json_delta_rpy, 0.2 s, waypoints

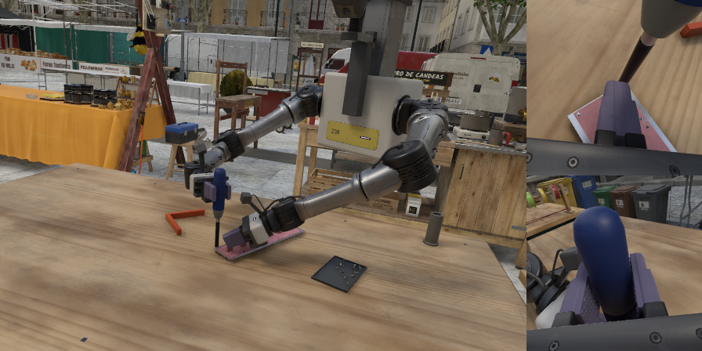R 653 -22 178, 25 97 3, 97 -25 0, 31. L 633 5 45, 66 -57 -48, -65 -76 0, 0. Base. Camera 1240 689 501, -69 -66 -28, -71 70 9

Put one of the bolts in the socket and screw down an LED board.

{"right": {"position": {"x": -3.3, "y": -0.3, "z": -3.3}, "rotation": {"roll": -0.7, "pitch": 0.2, "yaw": 0.0}, "grip": 0.00}, "left": {"position": {"x": -2.2, "y": -0.3, "z": -3.8}, "rotation": {"roll": 0.2, "pitch": 0.3, "yaw": 0.1}}}
